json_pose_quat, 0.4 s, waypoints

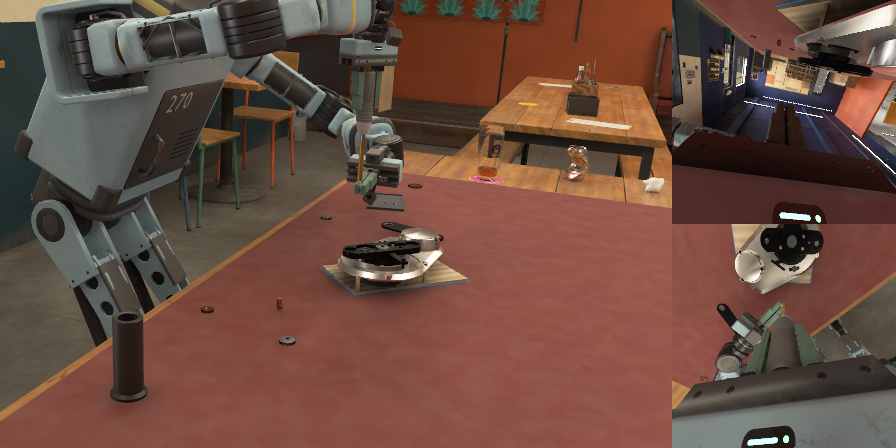R 501 -31 320, 0 1 -100, -51 -86 0, 31. L 502 -14 147, 0 -99 -17, 100 -1 0, 2. Base. Camera 906 -1508 532, -28 92 -29, 95 31 6
{"right": {"position": [0.501, -0.031, 0.320], "rotation": [0.003, -0.964, 0.265, 0.003], "gripper": 0.031}, "left": {"position": [0.502, -0.014, 0.147], "rotation": [0.456, 0.542, 0.538, -0.457], "gripper": 0.002}, "base": [0.000, 0.000, 0.000]}

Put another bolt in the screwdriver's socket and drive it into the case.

{"right": {"position": [0.501, -0.031, 0.321], "gripper": 0.000}, "left": {"position": [0.501, -0.018, 0.151], "gripper": 0.000}}
